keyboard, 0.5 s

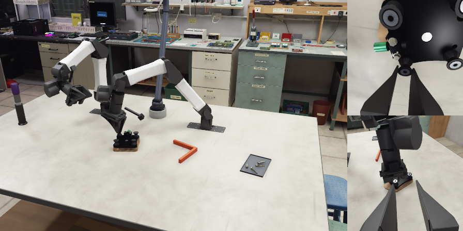R -416 555 1460, 74 33 -58, -56 -16 -81, 37. L -266 715 1400, -26 96 12, -40 1 -92, 24. Camera 777, 0 41 91, 100 1 0

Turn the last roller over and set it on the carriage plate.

R> a1 L> a1 f3 s1 x4
